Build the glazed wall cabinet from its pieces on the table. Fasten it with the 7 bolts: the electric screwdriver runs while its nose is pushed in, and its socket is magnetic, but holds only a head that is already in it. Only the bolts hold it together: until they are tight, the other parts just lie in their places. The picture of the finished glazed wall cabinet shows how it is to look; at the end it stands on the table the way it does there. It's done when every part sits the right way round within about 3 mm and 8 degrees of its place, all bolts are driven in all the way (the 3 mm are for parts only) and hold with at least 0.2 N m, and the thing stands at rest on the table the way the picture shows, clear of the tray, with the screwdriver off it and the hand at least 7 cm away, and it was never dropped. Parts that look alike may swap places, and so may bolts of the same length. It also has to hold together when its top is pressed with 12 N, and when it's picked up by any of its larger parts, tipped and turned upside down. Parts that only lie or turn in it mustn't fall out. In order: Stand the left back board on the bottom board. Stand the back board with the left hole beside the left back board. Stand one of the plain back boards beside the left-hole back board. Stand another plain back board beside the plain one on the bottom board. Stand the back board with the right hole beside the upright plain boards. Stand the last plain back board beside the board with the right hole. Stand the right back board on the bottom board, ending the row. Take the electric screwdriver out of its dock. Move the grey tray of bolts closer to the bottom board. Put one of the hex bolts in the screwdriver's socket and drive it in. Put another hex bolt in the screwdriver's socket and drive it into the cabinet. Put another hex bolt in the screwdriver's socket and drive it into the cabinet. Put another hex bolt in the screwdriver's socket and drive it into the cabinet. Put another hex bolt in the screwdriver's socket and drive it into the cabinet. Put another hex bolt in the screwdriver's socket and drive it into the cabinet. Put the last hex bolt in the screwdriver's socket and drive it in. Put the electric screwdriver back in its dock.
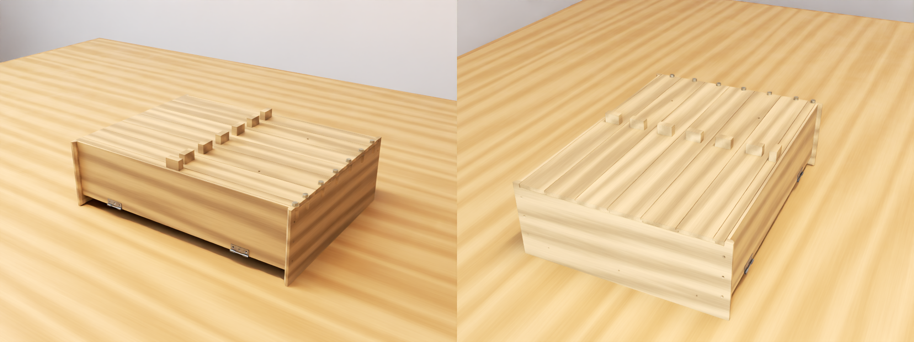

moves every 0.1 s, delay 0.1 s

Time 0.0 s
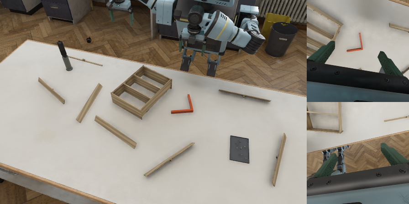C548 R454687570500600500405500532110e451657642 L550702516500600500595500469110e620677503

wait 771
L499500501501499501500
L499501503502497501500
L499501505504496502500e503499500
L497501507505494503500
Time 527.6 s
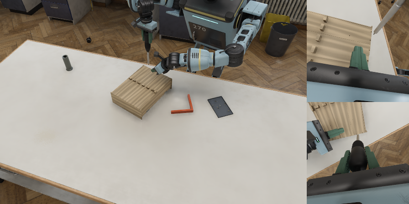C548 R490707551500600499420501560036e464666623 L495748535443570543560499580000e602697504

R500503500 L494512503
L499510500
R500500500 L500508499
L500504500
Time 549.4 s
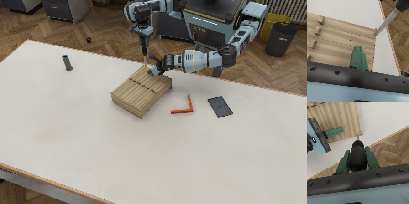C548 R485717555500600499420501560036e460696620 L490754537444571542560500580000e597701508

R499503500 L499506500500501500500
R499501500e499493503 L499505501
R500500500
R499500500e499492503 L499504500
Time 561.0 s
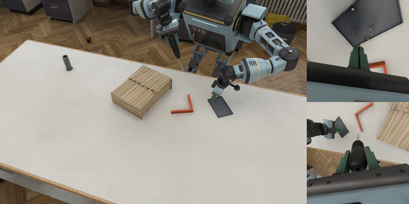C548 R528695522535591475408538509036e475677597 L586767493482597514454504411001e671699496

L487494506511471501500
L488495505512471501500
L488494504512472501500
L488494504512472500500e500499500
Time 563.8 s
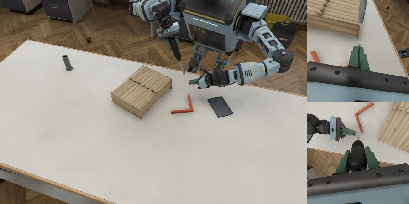C548 R529700520535591475408538509036e475678596 L551748507432557546558505581001e663700494

R505512496499499499500 L498499501503498499500
R504510496
R503508497 L500500500501499500500
R502504499
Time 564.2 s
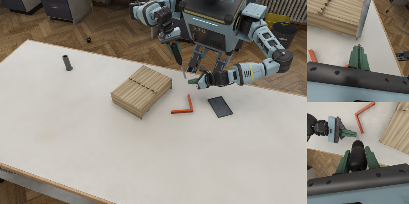C548 R531705518535590475408538508036e475682595 L551748507432557546556501583001e663700494

R501502500 L500500501501500500500
R501500500
R501500499
hold
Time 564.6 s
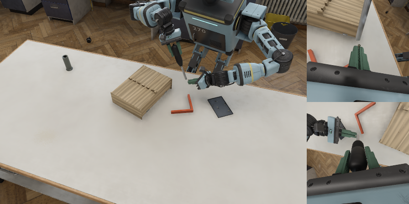C548 R532706518535590475408538508036e475683594 L550748507431556546556500583001e663701494

hold
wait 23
R501499500499497501500
R502499500497493502500
R504499500495488503500
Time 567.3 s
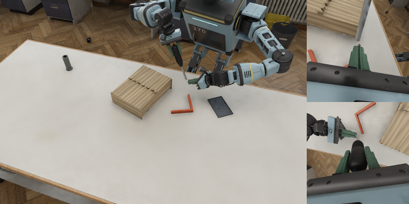C548 R532707518535590475407538506036e476683594 L550748507432556546556500583001e663701494

R505499500493483504500
R506499500493480505500
R505499500493480505500
R503499500494486504500 L501499500
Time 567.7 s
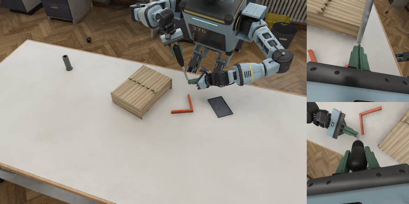C548 R534707518535590476407531480036e477684593 L550748507432556546556500583001e663701494

R501499501497494502500
L500499500
R500499500
R500500500
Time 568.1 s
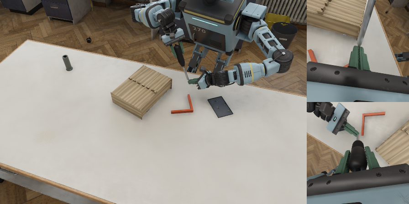C548 R535707518535590475409526467036e477685592 L551748507432556546556500583001e663700494

R501500500e500497501
R501501500
hold
R501504500501501499500
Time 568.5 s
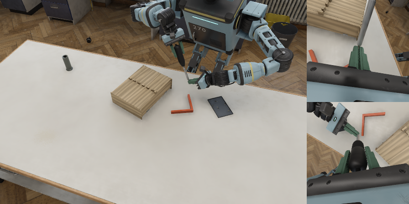C548 R535707518535590475409526467036e477684592 L551748507432556546556500583001e662699494

R501501499501503499500 L499498500500500500500
R501501500504510497500
R501501500507519495500
R501501500509524494500
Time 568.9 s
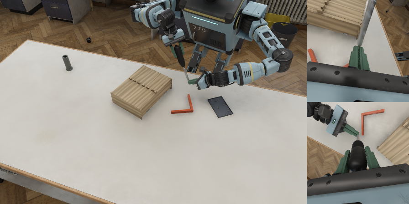C548 R535707518535590476407530479036e477684592 L551748507432557546556500583001e662699494

R501501500510525493500e500495501
R501501499509525493500
R500500499509524494500
R500501500
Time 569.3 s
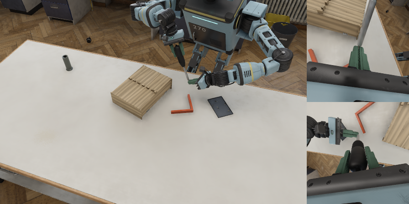C548 R535707518535591475410539518036e477682593 L551748507432557546556500583001e662699494

R500501500499499500500
R500501500500501500500
R500500500506514496500
R501500500509523494500e500494501
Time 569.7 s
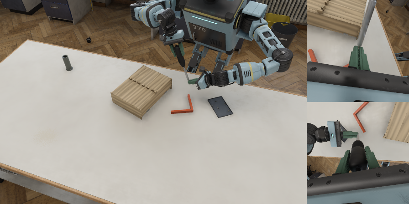C548 R535707518535591475413541529036e477682593 L551748507432557546556500583001e662699494

R501501500509525494500
R501501500509525494500
R500501500509525494500
R500501500510524494500
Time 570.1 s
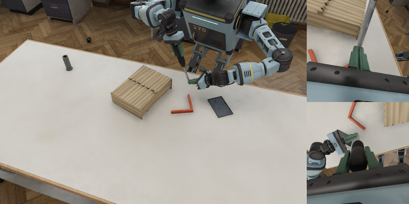C548 R535707518534591475435542564036e477680593 L551748507432557546556500583001e662699494

R500501500509524494500e501494501
R501501500505513497500
R501499500499497501500
R500497500495488503500
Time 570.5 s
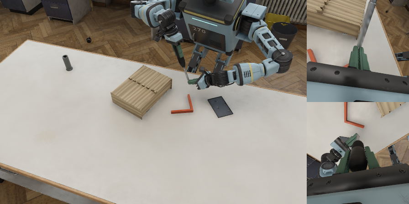C548 R535708518534591476456538581036e477679594 L550748507432557546556500583001e662701494

R500501500495487503500
R500500500497490503500
R500499500498495502500
hold
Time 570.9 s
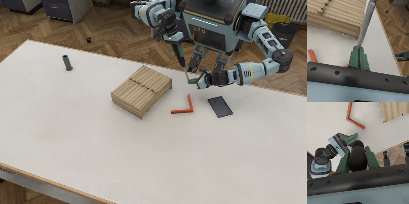C548 R535708517534591476442541571036e477680593 L550748507432557546556500583001e662700494

R499499500500499500500
hold
R500499500 L501500500
hold
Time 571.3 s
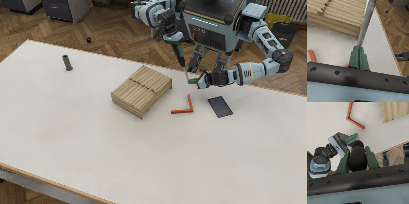C548 R535708517534591476441541570036e477680593 L550748507432557546556500583001e662700494

hold
hold
hold
hold
hold
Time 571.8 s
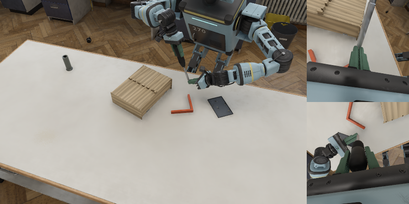C548 R535708517534591476441541570036e477680593 L551748507432557546556500583001e663700494

hold
R499498501
R499497501
hold
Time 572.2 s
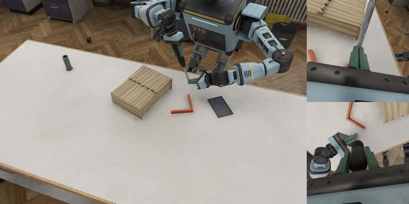C548 R535707517534591476441541570036e477680593 L550748507432556546556500583001e663700494

hold
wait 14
L500502500500500500514
L500502500500500500507
R500498500
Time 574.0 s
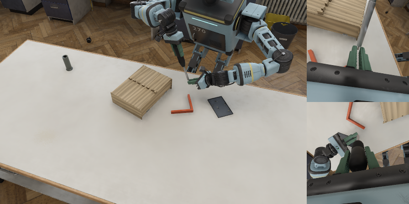C548 R535707518534591476441541570036e477680593 L551748507431556547556500583014e663701494

L500499500
R500498500 L501499500
R498493502 L504496497
R494488505 L506493495499500499500
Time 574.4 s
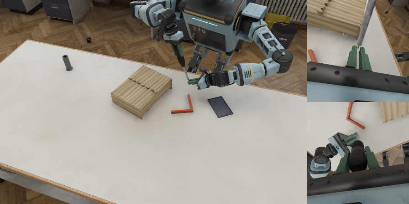C548 R535707518534591476441540570036e477679593 L551748507432556547556500583007e663701494

R483488512501499503500 L503491496498500498500
R472491521503497507500e491490516 L495491500498501497500
R464495526504496509500 L481495506497501495500e476485495
R461500528505495511500 L469501513495501493503
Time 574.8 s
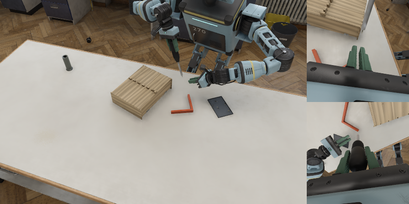C548 R526703524528594480436534569036e475676597 L550744506434560545557500583007e663698494

R460502529506495512500 L461503517495501493503
R460504530507495511500 L461507518495501493496
R460502530507494511500 L461504516495501494500
R460502530507494511500 L461502516495501494500e450484505
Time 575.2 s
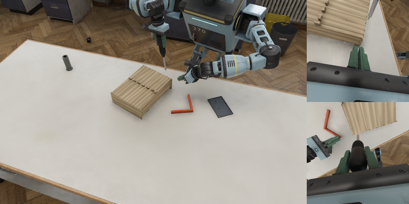C548 R508704537513599490427516566036e469674607 L534746513442570542558500581003e644691492

R467503526506495509500e492496519 L462503515495501493500
R475505520505497507500e494493517 L463502515495501493495
R486507511502498505500 L462501516494501494500
R495513505 L464507518495501493500
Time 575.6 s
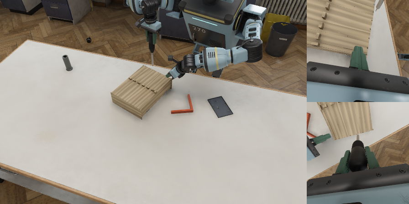C548 R495706547500600498421501562036e466673615 L517747520450578537560500580000e622684496

R499509501 L469505515496501494500
R499506500 L476507511497501496500
R500503499 L486510505498501498500
R500502499 L495512502
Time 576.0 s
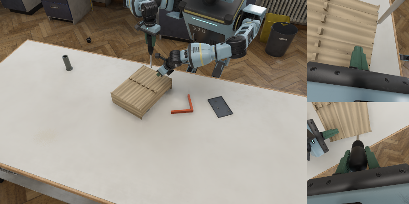C548 R494710548500600499421500561036e465675616 L504750526457584534561499579000e604684504

L499510500
R500500500 L500507499
L500504499
R500499501 L500502500
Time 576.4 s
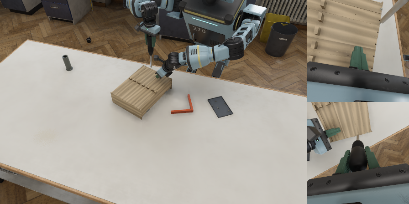C548 R494711547500600499421500561036e464675616 L504754526457584534561499579000e602687504

L500501500
hold
L500500500
hold
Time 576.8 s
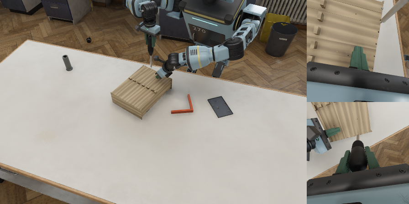C548 R494711548500600499421501561036e464675617 L504754526457584534561500579000e601688504

hold
hold
hold
hold
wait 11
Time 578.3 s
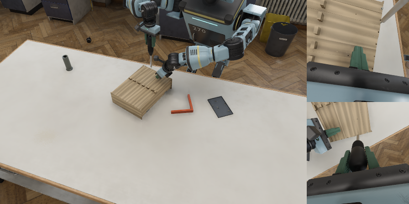C548 R494711548500600499421501561036e464675616 L504754526457584534561500579000e601687504

hold
hold
hold
hold
hold
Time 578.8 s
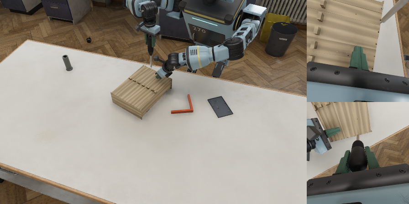C548 R494711548500600499421501561036e464675616 L504754526457584534561500579000e601687504

hold
hold
hold
hold
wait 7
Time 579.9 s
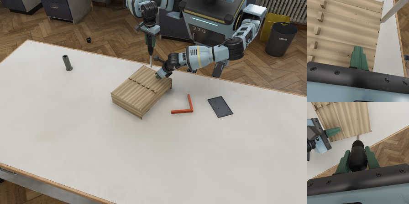C548 R494711548500600499421501561036e464675616 L504754526457584534561500579000e601687504

hold
hold
hold
hold
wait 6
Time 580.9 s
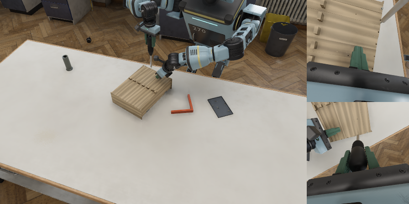C548 R494711548500600499421501561036e464675616 L504754526457584534561500579000e601687504

hold
hold
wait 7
R498500502
R497501504
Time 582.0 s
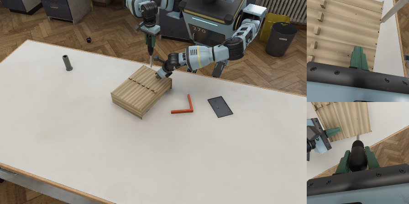C548 R494711548500600499421501561036e464675616 L504754526457584534561500579000e601687504

R497502504
R497501504
R496501504501500500500
R496501503
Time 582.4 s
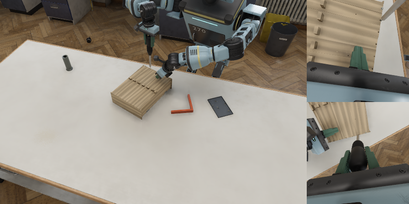C548 R493712549500600499421500561036e463676618 L504754526457584534561500579000e601687504

R498501502
R500501501
hold
R500500500
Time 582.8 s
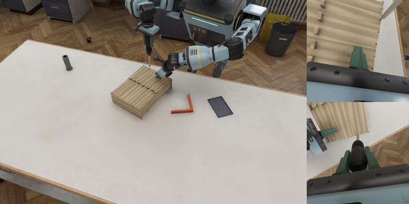C548 R492713550500600499421500561036e463677619 L504754526457584534561500579000e601687504

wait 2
R501499500
hold
R501500500
Re500497502
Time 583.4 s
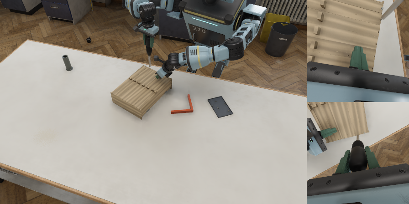C548 R492713550500600499421500561036e463677619 L504754526457584534561500579000e601687504

R500499501
R499500501
R498500500
hold
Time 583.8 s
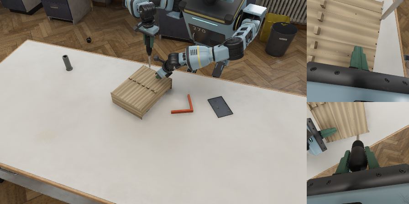C548 R492713550500600499421501561036e463676620 L504754526457584534561500579000e601687504

R500500499
R501500499
R501500499
hold
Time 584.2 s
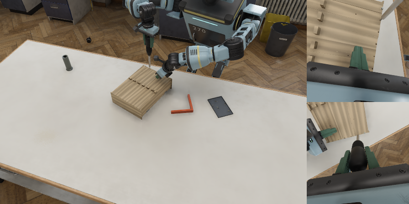C548 R492713550500600500421500561036e463676619 L504754526457584534561500579000e601687504

R499500501
R498500501
hold
hold
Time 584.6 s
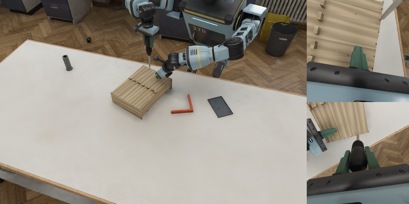C548 R492713550500600499421501561036e463676620 L504754526457584534561500579000e601687504

R500501500
hold
hold
R500502499
R500499500500500500500
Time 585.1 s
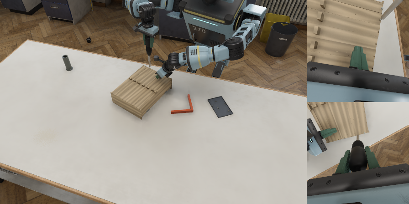C548 R492713550500600499421500561036e463676620 L504754526457584534561500579000e601687504

hold
hold
hold
hold
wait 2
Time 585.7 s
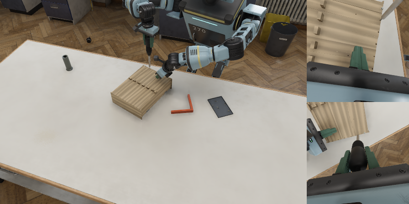C548 R492713550500600499421500561036e463676620 L504754526457584534561500579000e601687504

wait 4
R501499499
hold
R501499500500500501500
hold
hold
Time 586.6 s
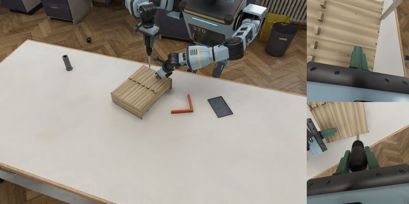C548 R492713550499600499421500561036e463676619 L504754526457584534561500579000e601687504

R500499501
R499499501
hold
R499500500
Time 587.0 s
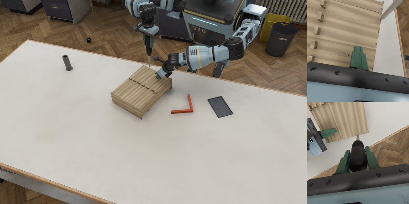C548 R492713550499600499421500561036e463676620 L504754526457584534561500579000e601687504

hold
R501500499
hold
R502499500
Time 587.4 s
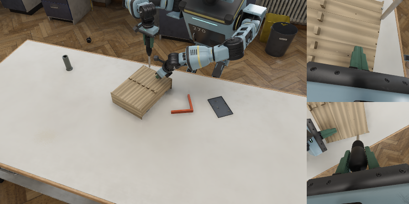C548 R492713550499600499421500561036e463677619 L504754526457584534561500579000e601687504

hold
R500498500
R498499500
hold
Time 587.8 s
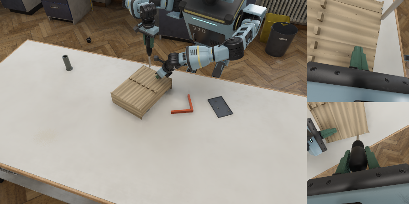C548 R492713550499600499421500561036e463676619 L504754526457584534561500579000e601687504

hold
hold
R501499500
hold
R501500500
